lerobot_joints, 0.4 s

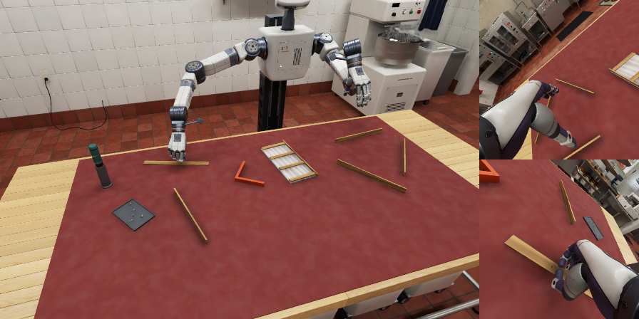R joints 35 75 -46 59 89 -38 -7, 524 -694 14, 0 0 -100, 96 -29 0, 0, tips 18 37 104, 19 57 105, 6 43 71, -10 40 63, -21 40 57. L joints 63 10 -31 97 23 -113 34, 618 95 275, 0 0 -100, -100 0 0, 96, tips 15 12 123, 21 -106 124, 4 -106 125, -13 -107 122, -28 -104 102. Torso joints 630. Base. Camera 1659 -729 833, -78 21 -59, 27 96 0
{"right_j1.pos": 34.8, "right_j2.pos": 75.1, "right_j3.pos": -46.3, "right_j4.pos": 58.5, "right_j5.pos": 89.0, "right_j6.pos": -38.0, "right_j7.pos": -6.6, "right_grip.pos": 0, "right_thumb_x.pos": 17.9, "right_thumb_y.pos": 37.3, "right_thumb_z.pos": 103.7, "right_index_x.pos": 18.8, "right_index_y.pos": 57.3, "right_index_z.pos": 105.3, "right_middle_x.pos": 6.4, "right_middle_y.pos": 43.1, "right_middle_z.pos": 71.4, "right_ring_x.pos": -9.6, "right_ring_y.pos": 40.0, "right_ring_z.pos": 63.3, "right_little_x.pos": -21.1, "right_little_y.pos": 39.5, "right_little_z.pos": 57.2, "left_j1.pos": 62.6, "left_j2.pos": 9.9, "left_j3.pos": -30.5, "left_j4.pos": 96.7, "left_j5.pos": 22.6, "left_j6.pos": -113.3, "left_j7.pos": 34.3, "left_grip.pos": 100, "left_thumb_x.pos": 15.0, "left_thumb_y.pos": 12.0, "left_thumb_z.pos": 123.1, "left_index_x.pos": 21.1, "left_index_y.pos": -105.7, "left_index_z.pos": 124.2, "left_middle_x.pos": 4.0, "left_middle_y.pos": -106.2, "left_middle_z.pos": 125.3, "left_ring_x.pos": -12.6, "left_ring_y.pos": -106.9, "left_ring_z.pos": 121.5, "left_little_x.pos": -28.2, "left_little_y.pos": -104.4, "left_little_z.pos": 102.2, "t1.pos": 630.5, "forward.pos": 0.0, "left.pos": 0.0, "turn_left.pos": 0.0}

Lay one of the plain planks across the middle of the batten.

{"right_j1.pos": 35.2, "right_j2.pos": 73.7, "right_j3.pos": -46.1, "right_j4.pos": 56.9, "right_j5.pos": 88.5, "right_j6.pos": -37.9, "right_j7.pos": -7.4, "right_grip.pos": 17, "right_thumb_x.pos": 16.9, "right_thumb_y.pos": 22.2, "right_thumb_z.pos": 107.5, "right_index_x.pos": 17.3, "right_index_y.pos": 71.0, "right_index_z.pos": 107.9, "right_middle_x.pos": 6.4, "right_middle_y.pos": 43.1, "right_middle_z.pos": 74.1, "right_ring_x.pos": -9.6, "right_ring_y.pos": 40.0, "right_ring_z.pos": 65.9, "right_little_x.pos": -21.2, "right_little_y.pos": 39.4, "right_little_z.pos": 59.9, "left_j1.pos": 62.6, "left_j2.pos": 9.9, "left_j3.pos": -30.5, "left_j4.pos": 96.7, "left_j5.pos": 22.6, "left_j6.pos": -113.3, "left_j7.pos": 34.3, "left_grip.pos": 100, "left_thumb_x.pos": 15.0, "left_thumb_y.pos": 12.0, "left_thumb_z.pos": 123.1, "left_index_x.pos": 21.1, "left_index_y.pos": -105.7, "left_index_z.pos": 124.2, "left_middle_x.pos": 4.0, "left_middle_y.pos": -106.2, "left_middle_z.pos": 125.3, "left_ring_x.pos": -12.6, "left_ring_y.pos": -106.9, "left_ring_z.pos": 121.5, "left_little_x.pos": -28.2, "left_little_y.pos": -104.4, "left_little_z.pos": 102.2, "t1.pos": 630.5, "forward.pos": 0.0, "left.pos": 0.0, "turn_left.pos": 0.0}
